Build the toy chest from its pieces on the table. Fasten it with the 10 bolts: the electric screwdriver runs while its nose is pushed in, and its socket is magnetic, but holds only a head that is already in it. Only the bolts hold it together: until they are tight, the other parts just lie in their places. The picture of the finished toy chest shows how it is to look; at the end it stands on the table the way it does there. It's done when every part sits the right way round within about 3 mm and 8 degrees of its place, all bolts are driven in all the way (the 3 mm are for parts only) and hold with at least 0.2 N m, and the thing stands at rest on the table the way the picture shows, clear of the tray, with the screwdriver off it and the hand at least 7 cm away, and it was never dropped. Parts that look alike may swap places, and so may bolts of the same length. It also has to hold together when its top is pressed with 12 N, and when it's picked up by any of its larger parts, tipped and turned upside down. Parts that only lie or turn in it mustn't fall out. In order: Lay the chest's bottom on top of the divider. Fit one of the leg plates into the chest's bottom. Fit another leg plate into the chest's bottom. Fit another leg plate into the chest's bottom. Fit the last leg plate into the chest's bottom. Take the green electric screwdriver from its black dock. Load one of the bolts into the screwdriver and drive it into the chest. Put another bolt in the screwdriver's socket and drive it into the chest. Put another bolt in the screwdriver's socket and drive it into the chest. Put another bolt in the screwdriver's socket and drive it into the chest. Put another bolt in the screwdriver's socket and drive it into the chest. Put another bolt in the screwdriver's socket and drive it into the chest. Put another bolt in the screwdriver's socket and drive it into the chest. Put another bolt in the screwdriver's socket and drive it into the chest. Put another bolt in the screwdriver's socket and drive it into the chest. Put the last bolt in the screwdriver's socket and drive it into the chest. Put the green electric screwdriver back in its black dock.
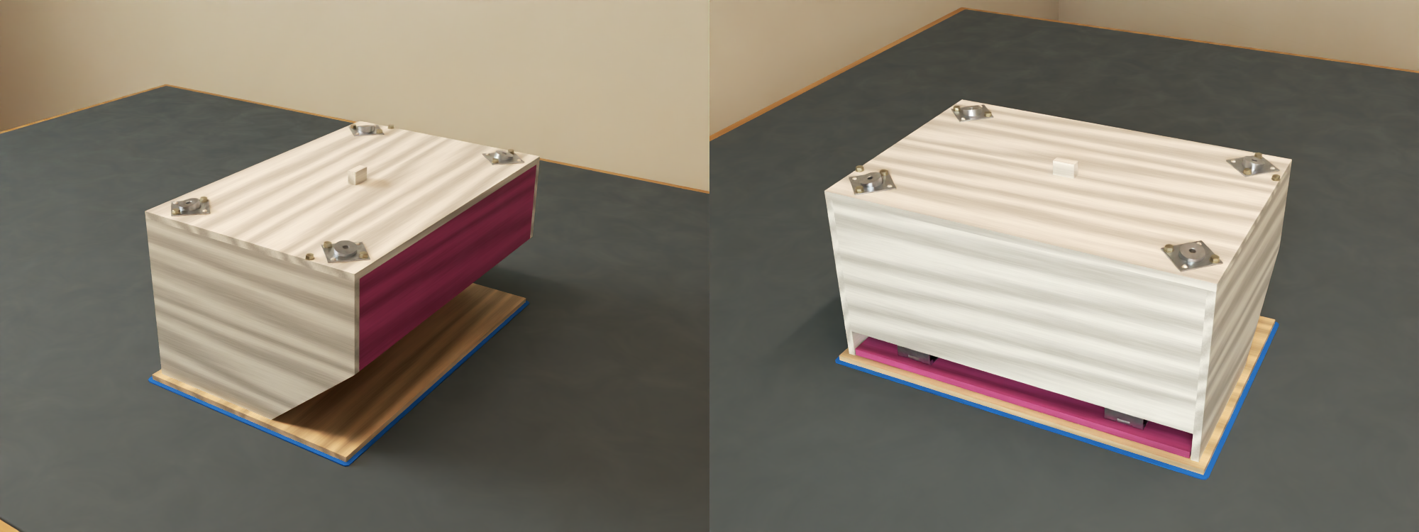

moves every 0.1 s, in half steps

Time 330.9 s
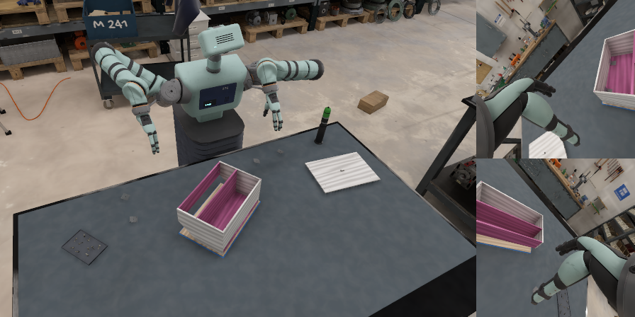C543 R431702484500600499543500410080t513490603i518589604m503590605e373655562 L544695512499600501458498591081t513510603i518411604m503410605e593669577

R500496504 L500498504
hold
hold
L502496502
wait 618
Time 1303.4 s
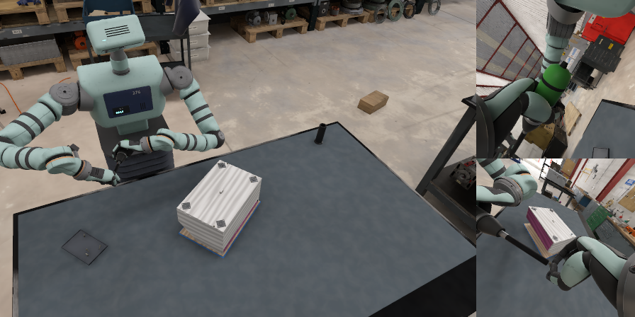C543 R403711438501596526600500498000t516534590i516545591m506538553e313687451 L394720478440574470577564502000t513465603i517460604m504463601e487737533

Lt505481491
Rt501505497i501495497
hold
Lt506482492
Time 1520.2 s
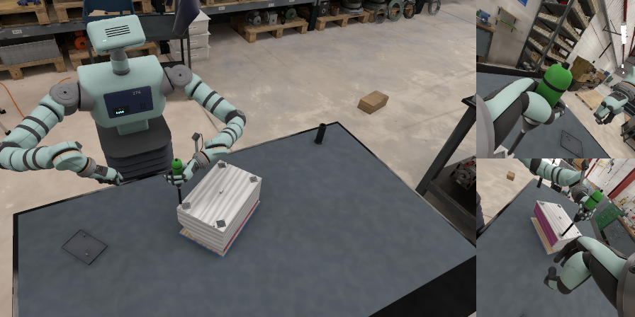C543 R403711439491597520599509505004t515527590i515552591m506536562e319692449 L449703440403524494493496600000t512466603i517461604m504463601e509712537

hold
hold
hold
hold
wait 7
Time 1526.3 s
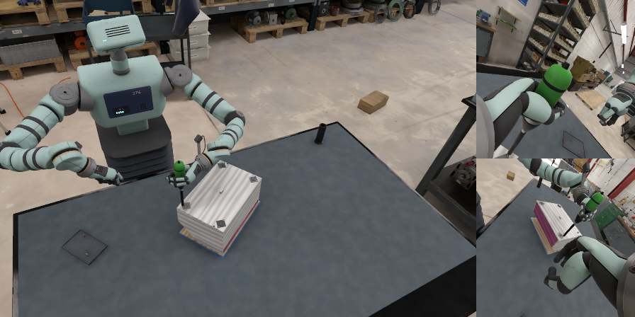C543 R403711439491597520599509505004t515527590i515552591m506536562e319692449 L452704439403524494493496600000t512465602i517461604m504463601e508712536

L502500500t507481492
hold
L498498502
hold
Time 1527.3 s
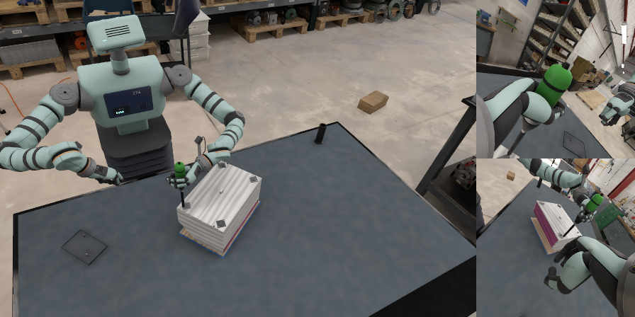C543 R403711439491597520599509505004t515527590i515552591m506536562e318692449 L452705438403524494493496600000t512466603i517461604m504463601e508713536

hold
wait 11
L498498504
L498500504
L500500502
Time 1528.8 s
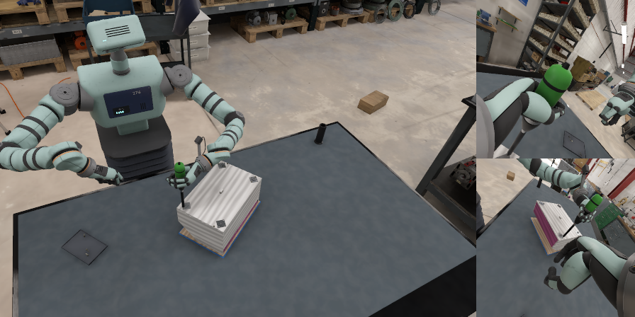C543 R403711439491597520599509505004t515527590i515552591m506536562e318692449 L452705438403524494493496600000t512466603i517461604m504463601e508713536

L500500502
L498500502
L498500502
hold
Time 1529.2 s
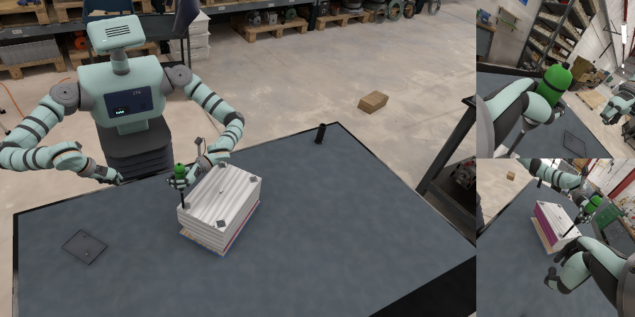C543 R403711439491597520599509505004t515527590i515552591m506536562e319692449 L452706438403524494493496600000t512466603i517461604m504463601e507714536

L500498504
L500498504
hold
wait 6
L498498504
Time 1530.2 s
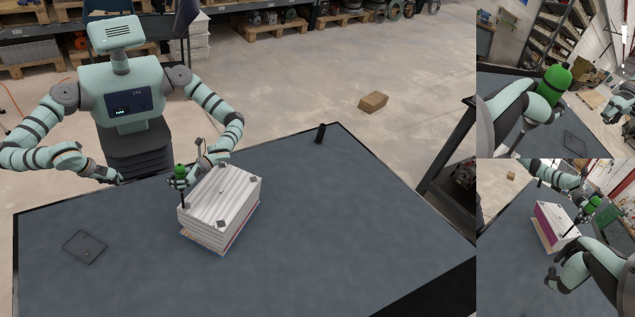C543 R403711439491597520599509505004t515527590i515552591m506536562e318692449 L452707438403524494493496600000t512466603i517461604m504463601e507714536

hold
hold
L500498502
hold
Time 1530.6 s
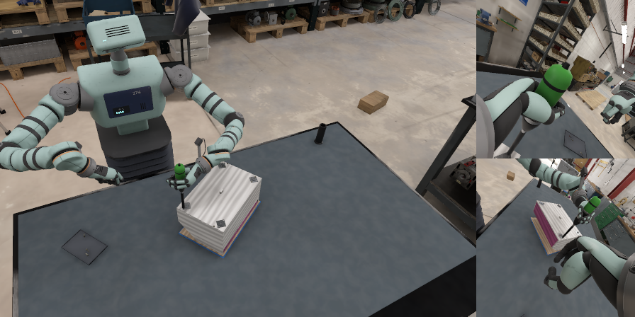C543 R403711439491597520599509505004t515527590i515552591m506536562e318692449 L452707438403524494493496600000t512466603i517461604m504463601e507714536

L500498502
hold
L498498504
L498500504
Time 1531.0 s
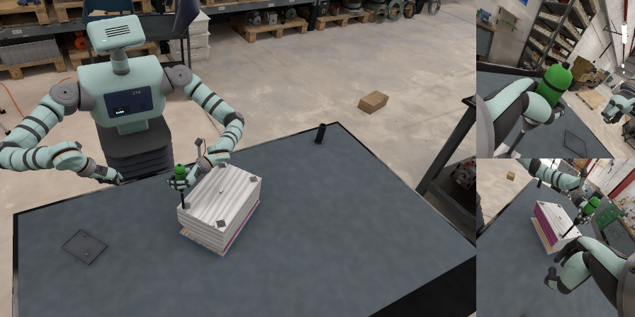C543 R403711439491598520599509505004t515527590i515552591m506536562e319692449 L452707438403524494493496600000t513466603i517461604m504463601e507714536

L500502502
hold
L500502500
hold
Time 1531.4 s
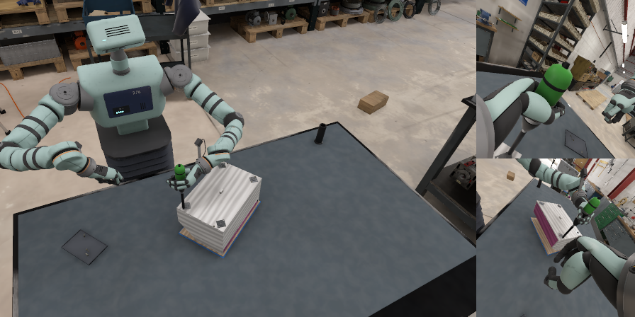C543 R403711439491598520599509505004t515527590i515552591m506536562e319692449 L452708438403525494493496600000t513466603i517461604m504463601e507714536

L500502502
hold
L500502504
hold
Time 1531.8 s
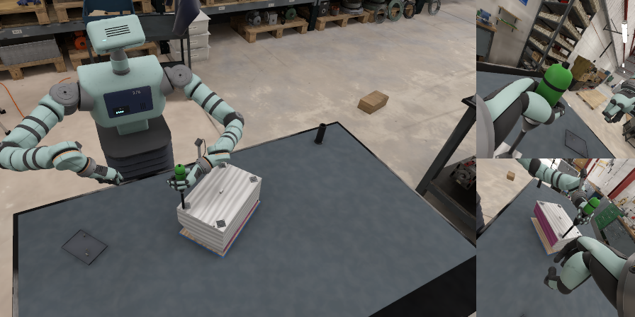C543 R403711439491598520599509505004t515527590i515552591m506536562e319692449 L452708439403525494492496600000t513466603i517461604m504463601e507714536

hold
hold
hold
L500502502
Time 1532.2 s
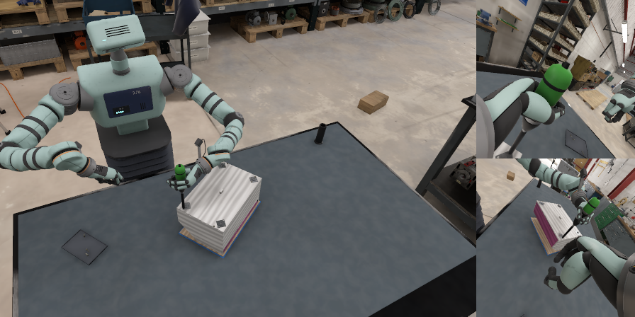C543 R403711439491598520599509505004t515527590i515552591m506536562e319692449 L452708439403525494492496600000t513466603i517461604m504463601e507714536

hold
L498502502
Lt506481491
hold
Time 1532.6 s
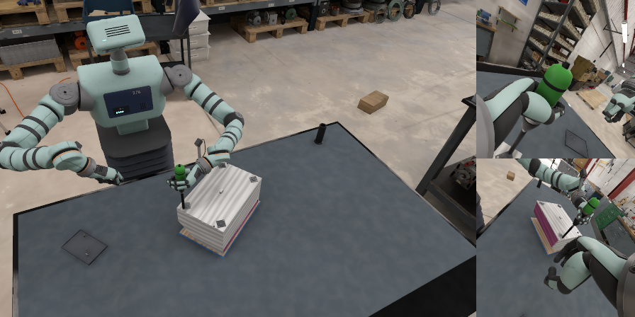C543 R403711439491598520599509505004t515527590i515552591m506536562e319692449 L452708439403525494492496600000t513466603i517461604m504463601e507715536

L500502502
Lt506481492
L500504502
hold
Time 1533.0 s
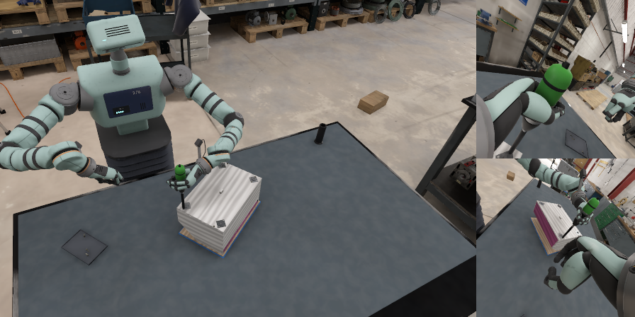C543 R403711439491598520599509505004t515527590i515552591m506536562e319692449 L452709439403525494492496600000t513466603i517461604m504463601e507715536

hold
L498502502
hold
hold
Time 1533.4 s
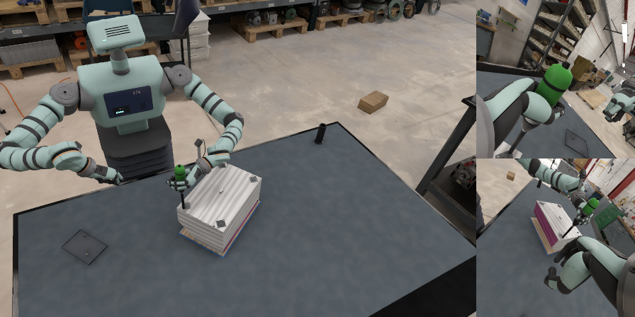C543 R403711439491598520599509505004t515527590i515552591m506536562e319692449 L452709439403525494492496600000t513466603i517461604m504463601e507715536

hold
hold
hold
L500502502
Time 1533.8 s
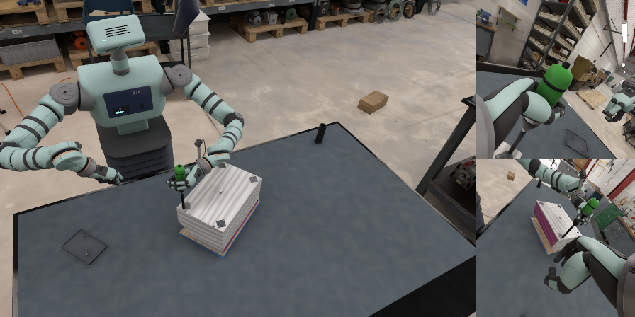C543 R403711439491598520599509505004t515527590i515552591m506536562e319692449 L452709439403525494492496600000t513466603i517461604m504463601e507715536

hold
L500504502
hold
hold
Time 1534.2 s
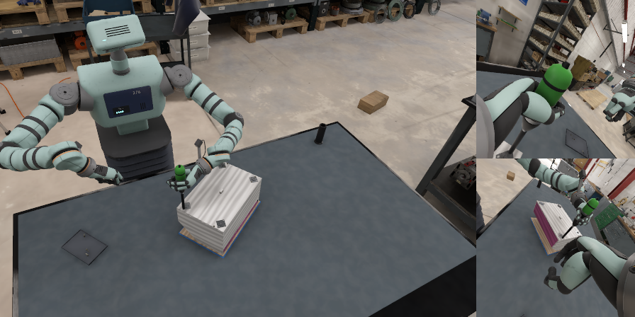C543 R403711439491598520599509505004t515527590i515552591m506536562e319692449 L452709439403525494492496600000t513466603i517461604m504463601e507715537

hold
hold
hold
hold
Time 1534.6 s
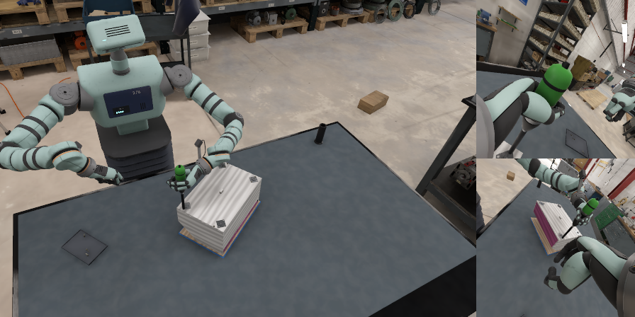C543 R403711439491598520599509505004t515527590i515552591m506536562e319692449 L452709439403525494492496600000t513466603i517461604m504463601e507715537

L498504500
hold
hold
hold
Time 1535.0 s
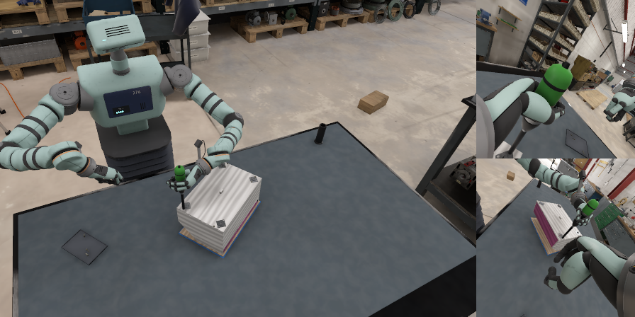C543 R403711439491598520599509505004t515527590i515552591m506536562e319692449 L452709438403525494492496600000t513466603i517461604m504463601e507715536

L500502504
L500504504
hold
hold
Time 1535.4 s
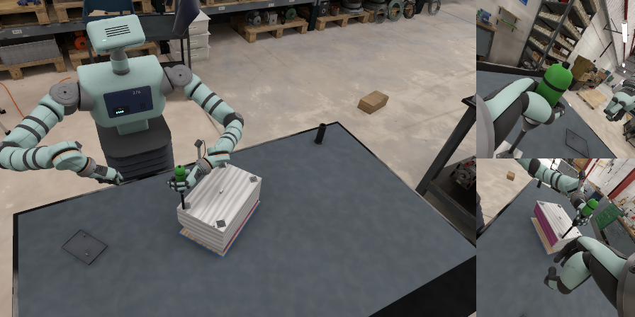C543 R403711439491598520599509505004t515527590i515552591m506536562e319692449 L452710439403525494492496600000t513466603i517461604m504463601e507715537

hold
hold
hold
hold
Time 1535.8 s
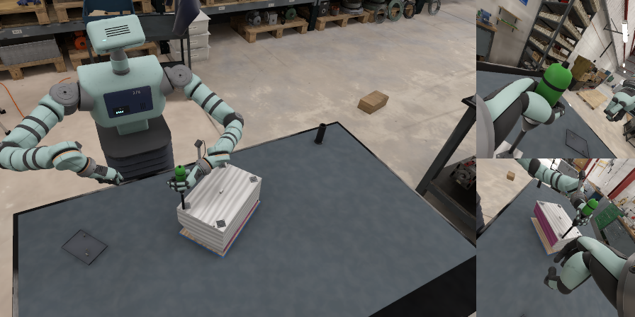C543 R403711439491598520599509505004t515527590i515552591m506536562e319692449 L452710438403525493492496600000t513466603i517461604m504463601e507715537

Lt505481492
hold
hold
hold
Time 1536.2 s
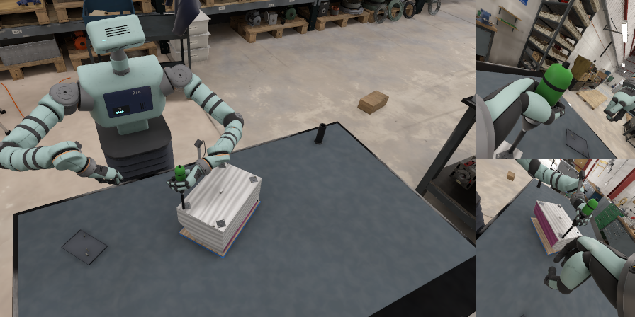C543 R403711439491598520599509505004t515527590i515552591m506536562e319692449 L452710439403525494492496600000t513466603i517461604m504463601e507715537

hold
hold
hold
L500500502
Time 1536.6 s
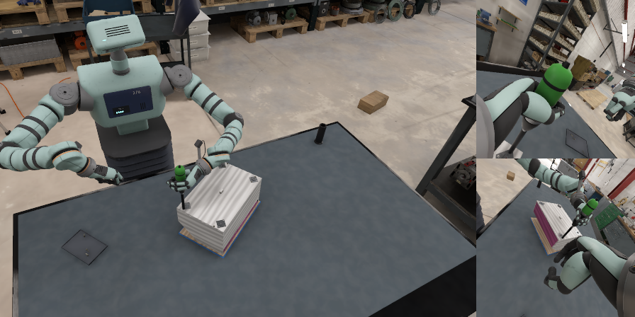C543 R403711439491598520599509505004t515527590i515552591m506536562e319692449 L452710439403525494492496600000t513466603i517461604m504463601e507715537

L500498500
L498494500
L498492502
L500490502
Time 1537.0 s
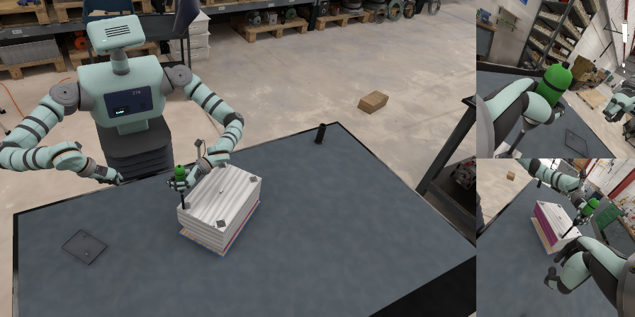C543 R403711439491597520599509505004t515527590i515552591m506536562e319692449 L452709438403525494493496600000t512466603i517461604m504463601e507715536

L500482502
L500470502
L500456504
L498444504
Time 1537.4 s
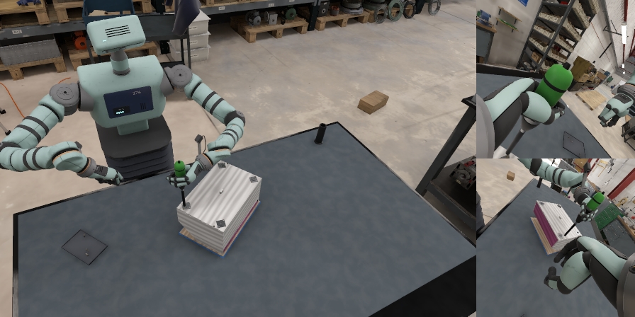C543 R403711439491598520599509505004t515527590i515552591m506536562e318692449 L452702438403524494492496600000t512466603i517461603m504463601e508712536

L498448502t506481492
L500462502
L500478502
L500488502
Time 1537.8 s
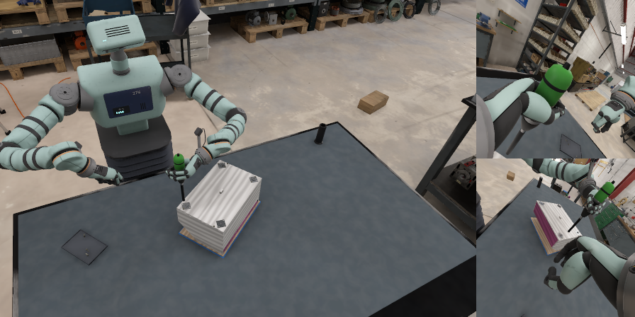C543 R403711439491597520599509505004t515527590i515552591m506536562e319692449 L452696438403524494493496600000t512466603i517461603m504463601e509707534

hold
hold
L498496504
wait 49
R498500502
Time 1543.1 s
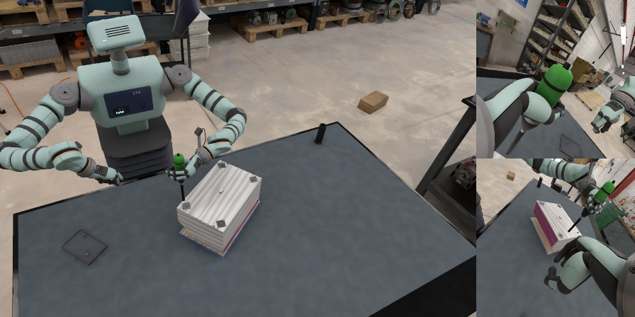C543 R403711439491597520599509505004t515527590i515552591m506536562e318692449 L452696438403524494493496600000t512466603i517461603m504463601e509707534

R494506498500498498500
R486514492500494498500
R478528484500490498500
R471542477500486498500
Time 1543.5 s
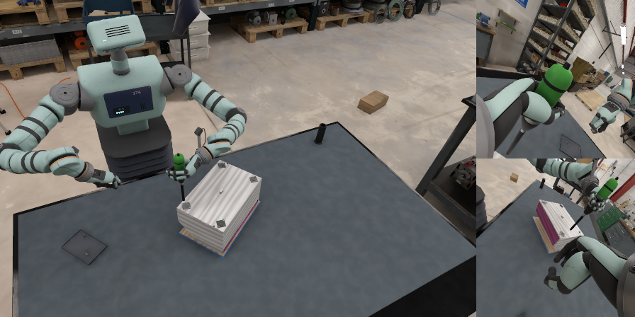C543 R400716437491598520599507510004t515527590i515552591m506536562e317695450 L452695438403524494493496600000t512466603i517461603m504463601e509707534

R461556471500482498500t500503499i500498499m500500499
R453564467500478496500t501505498i501495498m500500497
R449570465500478496500t501508497i502493497
R449572463500478498500t501505498i501495498m500500497
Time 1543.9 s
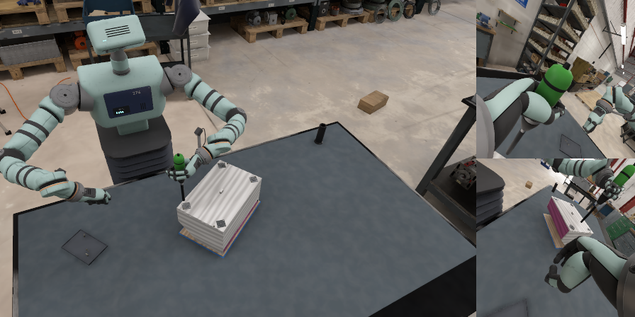C543 R391730429491598519597504525000t515531589i516548589m506537560e314703453 L452696438403524494493496600000t512466603i517461603m504463601e509707534

R453574463500476498500t500504499i500496499m500500497
R455576465500478498500t499496503i499504503m500500502
R459578465498480498500m500501503
R463580469498482498500
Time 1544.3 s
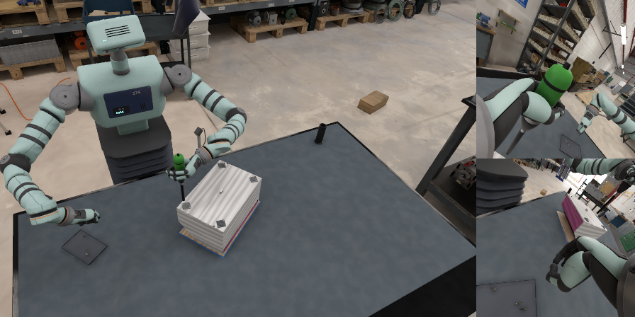C543 R381745422490598519592502539000t515533589i516547590m506536559e316710455 L452696438403524494492496600000t512466603i517461603m504463601e509707534

R467580477500486500500m500500502
R472582483500490500500
R476582483498490500500
R480578484498492500500
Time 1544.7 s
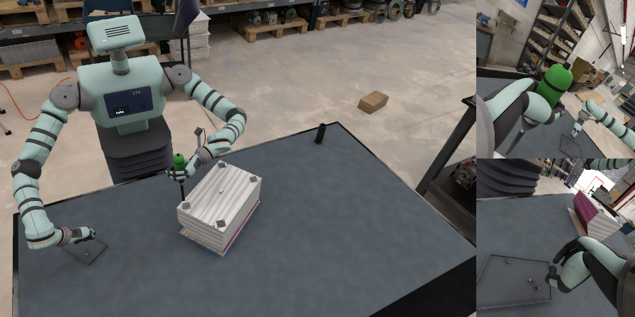C543 R374767416490598519587500550001t515530591i516550592m506537562e323717456 L452695438403524494492496600000t512466603i517461603m504463601e509707534

R484564486498494500500
R488546490
R494528496498496502500
R498514498
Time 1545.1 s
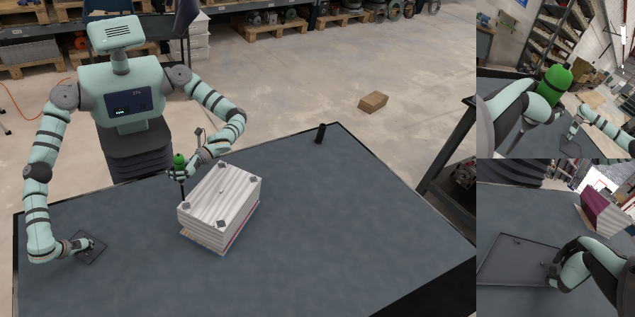C543 R371779413489598519585499553001t515530591i516550592m506537562e332719455 L452696438403524494493496600000t512466603i517461603m504463601e509707534

hold
R500496504498500500500
hold
hold
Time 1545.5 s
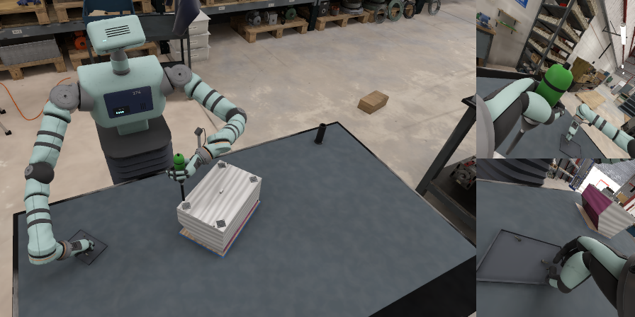C543 R371779413489598518585500553001t515530591i516550592m506537562e332719455 L452695438403524494493496600000t512466603i517461603m504463601e509707534

hold
hold
hold
Lt507481492
hold
hold
hold
hold
hold
hold
hold
hold
hold
hold
hold
hold
hold
hold
hold
hold
hold
Lt506481492
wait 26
R498496506t500499500
R498500510
R496504518500498500500t500498500i499502500
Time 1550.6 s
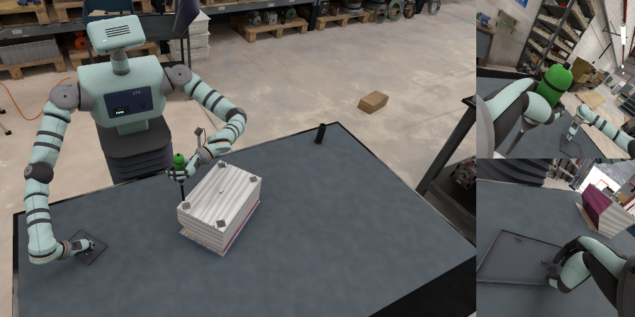C543 R371780413489598518585500553001t515529591i516550592m506537562e331720456 L452696438403524494493496600000t512466603i517461604m504463601e509707534

R495508524500496500500
R493512526500496500500
R496512518
R498510510500498500500
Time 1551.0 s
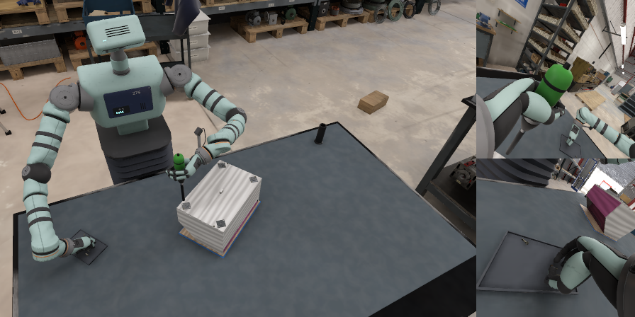C543 R370783418488598518583500555004t515528591i515551592m506537562e328723458 L452695438403524494493496600000t512466603i517461604m504463601e509707534

R500506506
R502500504
R504498506
R504496508
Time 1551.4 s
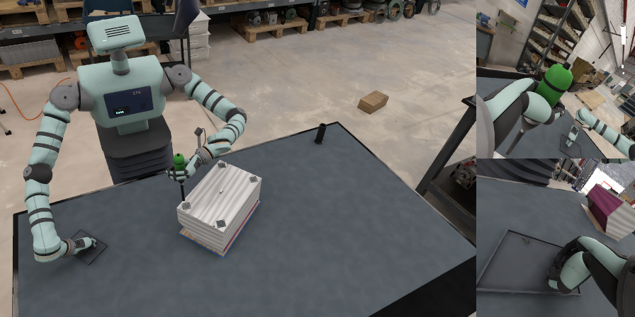C543 R370785418488598518583500556004t515528591i515551592m506537562e328723458 L452696438403524494493496600000t512466603i517461604m504463601e509707534

R504496508
R504496508
R506496508
R506496508
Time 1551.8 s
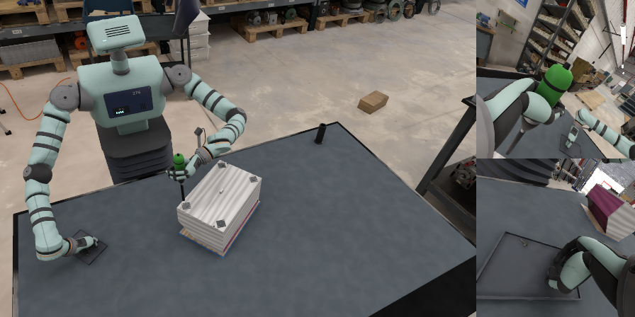C543 R371784419488598518583500556004t515528591i515551592m506537562e328724458 L452695438403524494493496600000t512466603i517461604m504463601e509707534

R506496508
R506496506
R506496506
R504494504
